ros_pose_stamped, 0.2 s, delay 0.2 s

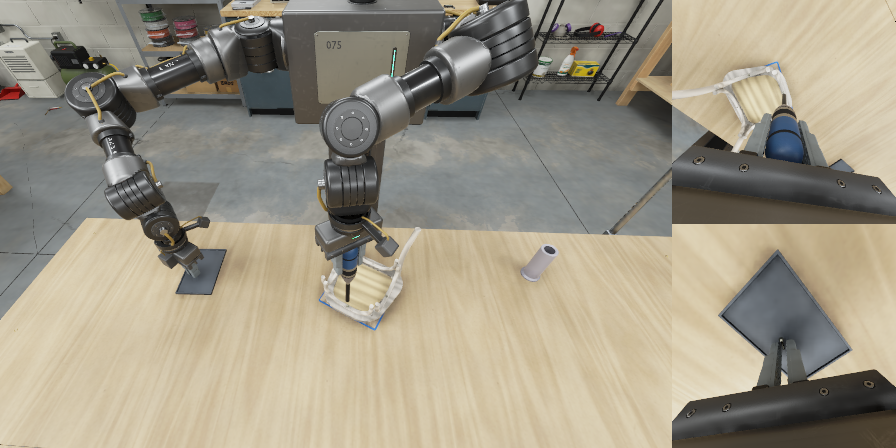R 462 -445 15, 0 0 -100, 46 89 0, 9. L 560 -18 216, -1 0 -100, 52 -85 0, 35. Base. Camera 910 -15 713, -67 -5 -74, -5 100 -2
right_pose: {position: {x: 0.4619, y: -0.4446, z: 0.0150}, orientation: {x: 0.237, y: 0.972, z: 0.001, w: 0.000}}
right_gripper: {position: 0.0092}
left_pose: {position: {x: 0.5599, y: -0.0182, z: 0.2162}, orientation: {x: 0.962, y: 0.272, z: -0.005, w: 0.001}}
left_gripper: {position: 0.0352}
base: {forward: 0.0000, left: 0.0000, turn_left: 0.000}

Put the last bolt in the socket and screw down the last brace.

right_pose: {position: {x: 0.4613, y: -0.4443, z: 0.0157}, orientation: {x: 0.237, y: 0.972, z: 0.001, w: 0.000}}
right_gripper: {position: 0.0002}
left_pose: {position: {x: 0.5596, y: -0.0182, z: 0.2173}, orientation: {x: 0.962, y: 0.272, z: -0.005, w: 0.001}}
left_gripper: {position: 0.0002}
base: {forward: 0.0000, left: -0.0001, turn_left: 0.000}
